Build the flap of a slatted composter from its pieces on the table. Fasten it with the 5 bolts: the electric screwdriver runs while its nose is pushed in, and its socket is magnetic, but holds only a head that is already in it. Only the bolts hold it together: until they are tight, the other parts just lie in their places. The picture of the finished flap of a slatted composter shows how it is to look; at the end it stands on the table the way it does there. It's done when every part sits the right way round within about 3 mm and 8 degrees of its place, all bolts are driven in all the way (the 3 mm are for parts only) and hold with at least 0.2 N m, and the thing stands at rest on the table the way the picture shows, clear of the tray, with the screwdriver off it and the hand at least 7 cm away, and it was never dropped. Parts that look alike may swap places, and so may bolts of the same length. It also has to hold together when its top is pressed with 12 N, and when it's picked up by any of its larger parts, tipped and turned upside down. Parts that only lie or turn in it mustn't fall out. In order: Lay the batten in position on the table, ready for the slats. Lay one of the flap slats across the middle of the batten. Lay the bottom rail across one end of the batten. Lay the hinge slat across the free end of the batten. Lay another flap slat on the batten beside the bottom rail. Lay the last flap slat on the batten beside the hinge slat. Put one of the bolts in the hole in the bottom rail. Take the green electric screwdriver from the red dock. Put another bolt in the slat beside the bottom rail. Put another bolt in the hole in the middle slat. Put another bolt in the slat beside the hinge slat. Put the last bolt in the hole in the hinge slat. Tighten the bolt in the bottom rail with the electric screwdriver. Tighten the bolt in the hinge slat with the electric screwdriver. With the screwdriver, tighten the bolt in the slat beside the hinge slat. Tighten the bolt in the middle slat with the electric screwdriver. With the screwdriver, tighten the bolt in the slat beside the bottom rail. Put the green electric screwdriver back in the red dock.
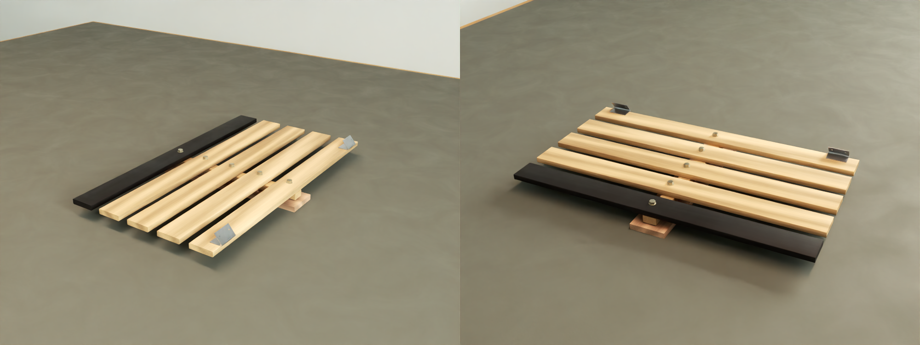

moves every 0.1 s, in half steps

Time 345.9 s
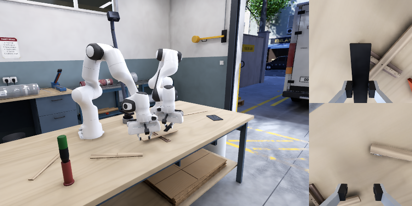C514 R480624511504599489402502483046e415489557 L520620549500600500411500545026e531496642

R431498441495566490500 L416500431497568501500
R429498444496566491500 L423512431499566502500
R428496449499566490500 L430530435499558502500
R428496457501566491500 L441546447498544499500
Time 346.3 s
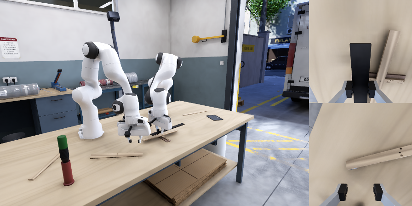C514 R465623500505599485405510531046e412487557 L504624535499600501440499580026e530506632

R423496464504566493500 L462556467498524499500
R423494473507566493500 L481554486
R422494482509566494500 L498546496
R422492489509566496500 L502532501
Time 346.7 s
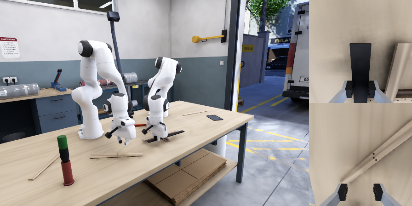C514 R449622495504599488431511572046e405484556 L500634532499600500446500584026e529515625

R424492497511566497500 L503516499
R425494500511568497500
R427498504512566500500
R425502503513562501500
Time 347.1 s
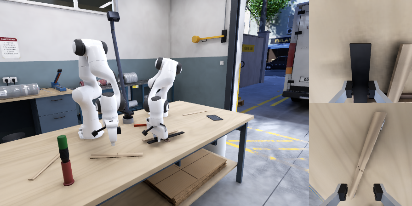C514 R434621495501600495474505596046e397482557 L501635532499600500445500584026e529516624

R425512503511552502500
R430522503508538503500
R457532501505520503500
R481534500
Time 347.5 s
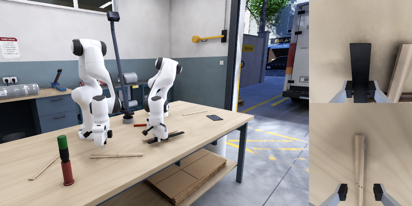C514 R422625495500600500497500600046e396482555 L501635532499600500445500584026e529516624

R497524501
hold
hold
hold
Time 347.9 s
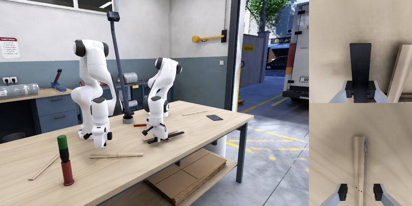C514 R422627495500600500497500600046e400483554 L501635532499600500445500584026e529516624

hold
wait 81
R500506500500500500506
R499520497 L502504501
R498538496 L502508501
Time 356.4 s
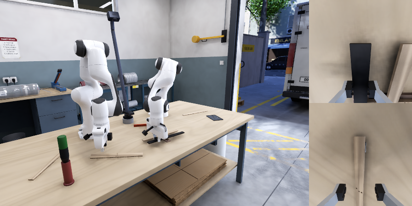C514 R422629495500600500497500600052e402484552 L501635532499600500445500584026e529516624

R498554496 L502510501
R497558498 L500506500
R498548499 L502504501
R498530499
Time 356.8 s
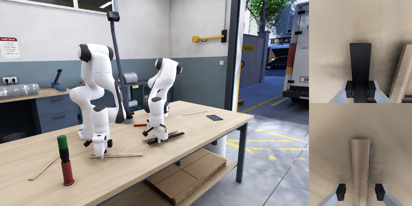C514 R421640495499600500497500600052e410491543 L501637533499600500445500584026e529517623

R500516500e510512487 L500502500
hold
R502502501
R500500500500500500460
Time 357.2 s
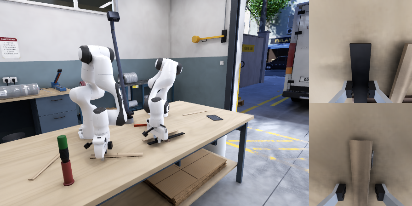C514 R421642495500600500497500600052e411493541 L501637533499600500445500584026e529517623

R500500500500500500460 L501502498
R500500500500500500460 L503502499
R502500501500500500460 L503502502
R500500500500500500471
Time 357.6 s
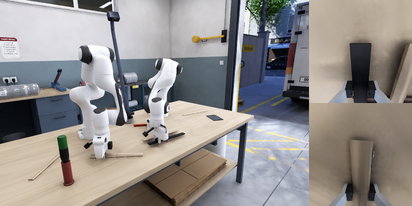C514 R421642495500600500497500600015e411493541 L501638533499600500445500584026e529517623

R500500500
L498500499
hold
hold
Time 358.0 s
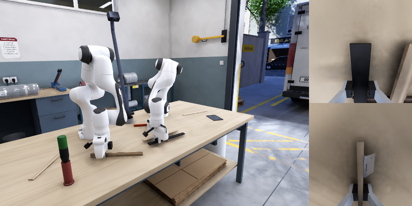C514 R421642495500600500497500600005e411493541 L501638533499600500445500584026e529517623

hold
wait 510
L500500500500500500514
L500500500500500500510
hold
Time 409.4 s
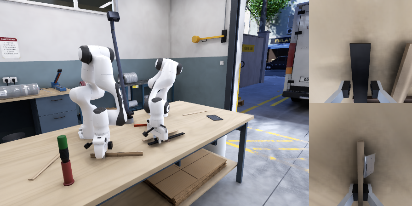C514 R421642495500600500497500600005e411493541 L501638533499600500445500584039e529517623

hold
R500498500 L500498500
R500484500 L500486500
R501466498 L500468500500500500515e509484512
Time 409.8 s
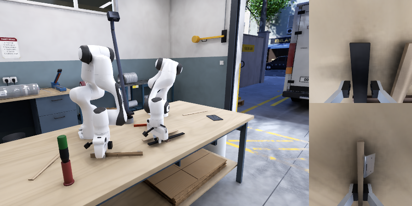C514 R421641495499600500497500600005e411492542 L501637533499600500445500584036e529516624

R506440501500502496500 L500442500496496502500
R514422511502506489500 L502420501493488503500
R535410524504512479500 L501402498488476504500
R552410534506518471500 L501392494481466507500
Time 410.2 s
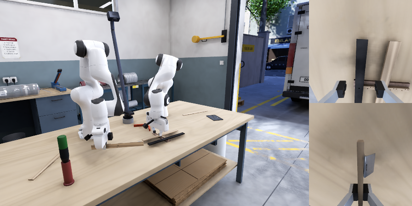C514 R424626497507600501501499600005e398483554 L501622533498600495438503579051e530507630

R566414541509522466500 L505388492479462511500
R573420545510522464500 L508388491478462512500
R576424547510520464500 L511390490479462515500
R579426547513520463500 L512390491479462515500
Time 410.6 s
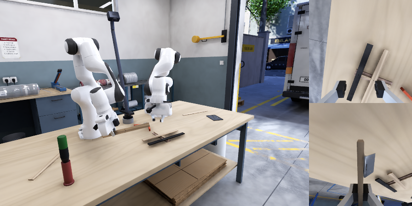C514 R439609506531595504516491598005e379477566 L503598531493597477418508557051e527494643

R582428551515520465500 L513390494481462516500
R583430552515520465500 L511390497481464519500
R581432552518518464500 L510388499480464521500
R577434550518516464500e453506499 L512386500482464522500
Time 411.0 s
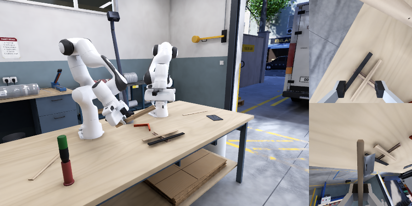C514 R455595517555583507526475593005e368477571 L505575530489592461405503532051e523485656

R578432548519516465500 L510386499481466523500
R578432548519516465500 L512386496482466524500
R580432550521516466500 L511386497482468524500
R580432550521514466500 L511382497483468527500
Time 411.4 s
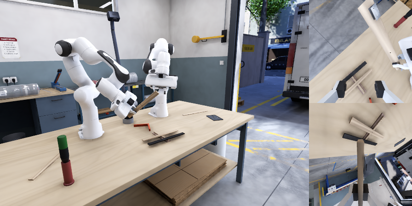C514 R471581527574566509529456585005e362478570 L507551530485583446401488508051e516480668

R581430548524512465500 L509386496482470529500
R579430547524510465500 L510392492482470529500
R576434545522508469500 L504410479488476523500
R572440543520508472500 L496430465492484516500
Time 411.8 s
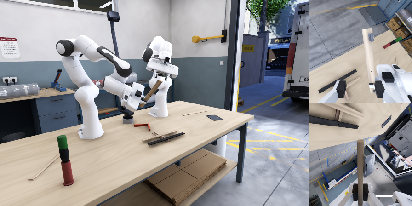C514 R488567537588545512523436574005e363478570 L509529528482573434406468490051e511479675

R555454532513504480500 L494472461495494508500
R537468523507502488500 L493506465
R518482513 L495518478
R506494506
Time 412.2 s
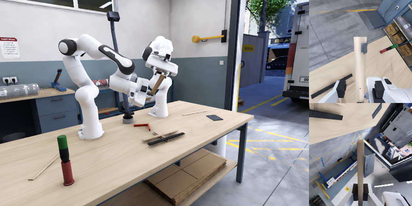C514 R496560542593536512518429568005e366478570 L508527521481571432407464488051e515480670

R500500500
hold
hold
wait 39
L499504497500498500492
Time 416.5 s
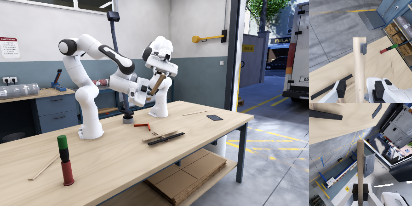C514 R496560542593536512518429569005e366478570 L508527521481571432407464489051e515480670

L496512491
L494520482498500499500
L494526472496500500500
L494528468496500500500
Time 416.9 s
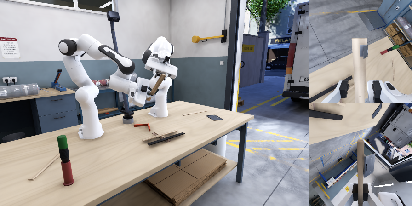C514 R496560542593536512518429569005e366478570 L507531517482570431407465488043e517481666

L495524474
L498512485
L498504492
L499502497
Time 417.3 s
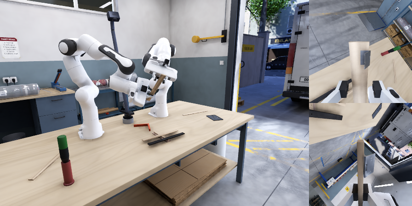C514 R496560542593536512518429569005e366478570 L506534513482569430407465489043e520483661

hold
L500500500
hold
L500500500500498500460
L500500500500498500460
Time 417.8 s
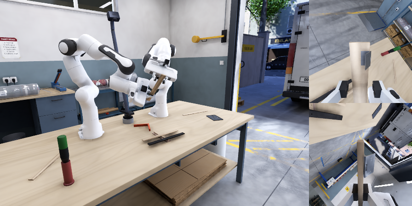C514 R496560542593536512518429569005e366478570 L506534513483569430407465488043e520483661

L500500500500500500460
L500500500500500500460
hold
hold
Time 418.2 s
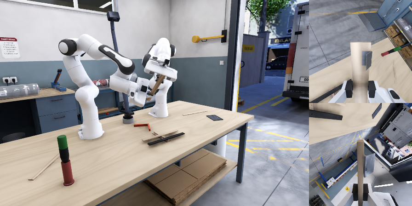C514 R496560542593535512518429569005e366478570 L506534513483569430407465488026e520483661

hold
hold
hold
hold
hold
hold
hold
hold
hold
hold
hold
hold
hold
hold
hold
hold
hold
hold
hold
hold
hold
hold
hold
hold
hold
hold
hold
hold
hold
hold
hold
hold
hold
hold
hold
hold
hold
hold
hold
hold
hold
hold
hold
hold
hold
hold
hold
hold
hold
hold
hold
hold
hold
hold
hold
hold
hold
hold
hold
hold
hold
hold
hold
hold
hold
hold
hold
hold
hold
hold
hold
hold
hold
hold
hold
hold
hold
hold
hold
hold
hold
hold
hold
hold
hold
hold
hold
hold
hold
hold
hold
hold
hold
hold
hold
hold
hold
hold
hold
hold
hold
hold
hold
hold
hold
hold
hold
hold
hold
hold
hold
hold
hold
hold
hold
hold
hold
hold
hold
hold
hold
hold
hold
hold
hold
hold
hold
hold
hold
hold
hold
hold
hold
hold
hold
hold
hold
hold
hold
hold
hold
hold
hold
hold
hold
hold
hold
hold
hold
hold
hold
hold
hold
hold
hold
hold
hold
hold
hold
hold
hold
hold
hold
hold
hold
hold
hold
hold
hold
hold
hold
hold
hold
hold
hold
hold
hold
hold
hold
hold
hold
hold
hold
hold
hold
hold
hold
hold
hold
hold
hold
hold
hold
hold
hold
hold
hold
hold
hold
hold
hold
hold
hold
hold
hold
L500500500500500500500
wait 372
R500500500500500500540
R500500500500500500540
R500500500500500500535
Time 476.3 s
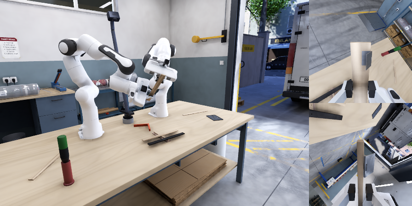C514 R496560542593535512518429569025e366478570 L506534513483569430407465488026e520483661

hold
hold
hold
R491498499
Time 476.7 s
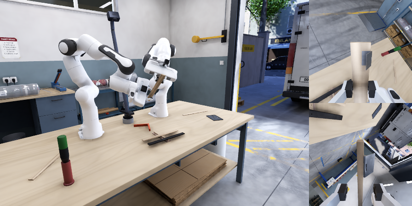C514 R496560542593536512518429569046e366478570 L506534513483569430407465488026e520483661

R476492497
R455484489494496501500
R437478480483486504500e415522489
R430478468468476506500
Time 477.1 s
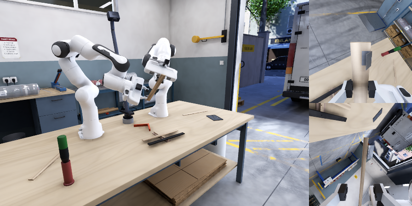C514 R486556539591538515514435575046e355480570 L506534513483569430407465488026e520483661

R436484458454468509500
R445492445445464513500 L501494506
R452494433440466517500 L505486515
R458496424440470521500 L503486530501502498500
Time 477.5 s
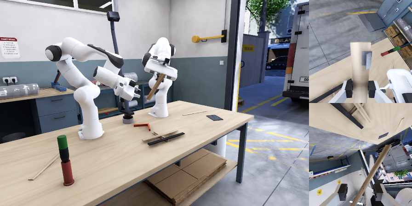C514 R475554527582553519497471596046e343484572 L507532515483569430407465488026e519482663

R463502423442476530500 L499498547502504497500
R465506424445478536500 L490522557505510489500
R466506425449478544500 L482556559513518480500
R465506424456476548500 L473584554517524473500
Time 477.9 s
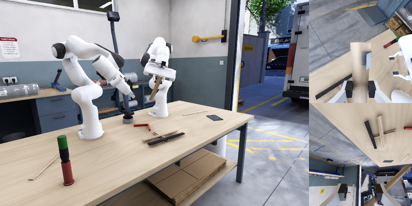C514 R468555511562578506483506598046e351481581 L504540527483574435403475496026e514480671

R462504429463472552500 L470596548518528471500
R456502435471468555500 L467598545520530472500
R450502443479464557500 L467600545521532473500
R450504452484462556500 L467602545520532475500
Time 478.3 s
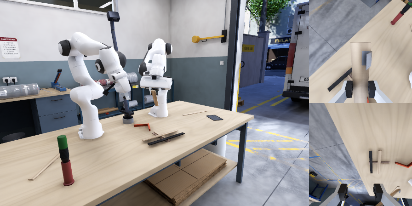C514 R458556498527596500455512589046e362478582 L497560536487585449401494516026e513480670

R452502461490462550500 L465606544519534477500
R456500468495466542500 L466606547520534479500
R461498476498478529500 L470602552520536479500
R473498483499488516500 L472596553521536482500
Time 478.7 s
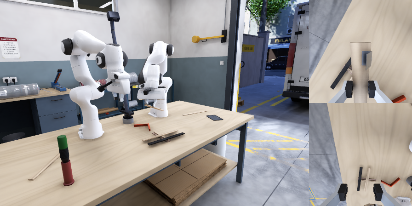C514 R449556492501600500436501577046e369477578 L491582546490593465409506541026e516481665

R488498493 L472594553521536482500
R498500499 L471596550521536485500
L470600548522538488500
L473602544522538488500e527532441
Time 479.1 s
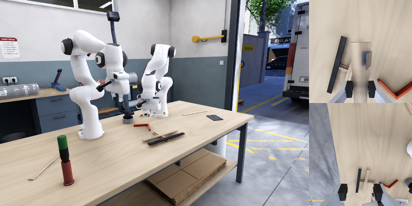C514 R448556491500600500435500576046e369477578 L485602557493598481424507565026e519485657

L478600543522538488500
L480600537520536491500
L483600527518532494500
L489594517514522497500
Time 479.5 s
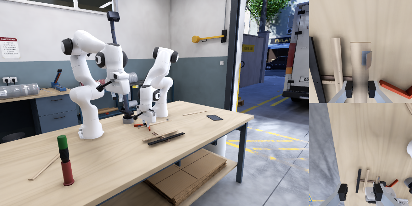C514 R448556491500600500435500576046e369477578 L481623563496600496443501582026e524494643

L494580510
L497560505501502498500
L498542503
L500524500
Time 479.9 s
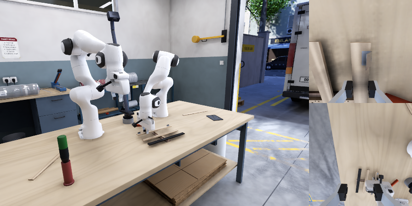C514 R448556491500600500435500576046e369477578 L480635565497600498445500584026e524501634

hold
hold
hold
L500500500
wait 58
L500502500
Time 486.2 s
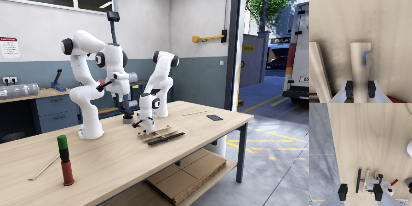C514 R448556491500600500435500576046e369477578 L480635564497600498445500583026e523502634

L501504498
L503506499
L502506501
L501506503
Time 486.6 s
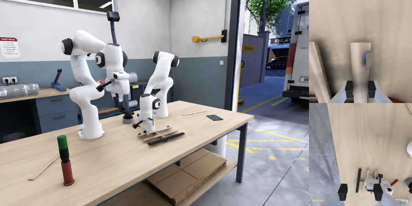C514 R448556491500600500435500576046e369477578 L481637564497600498445500583026e524503633

hold
L498502499
L497500498
L497500498
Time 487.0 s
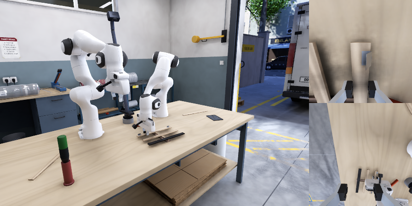C514 R448556491500600500435500576046e369477578 L480637564497600498445500583026e523503633

L499500497
hold
L503500499
L503500502
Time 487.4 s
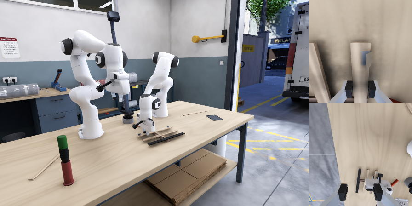C514 R448556491500600500435500576046e369477578 L481637564497600498445500583026e523503632

hold
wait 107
L500498500
L500496500
L500498500
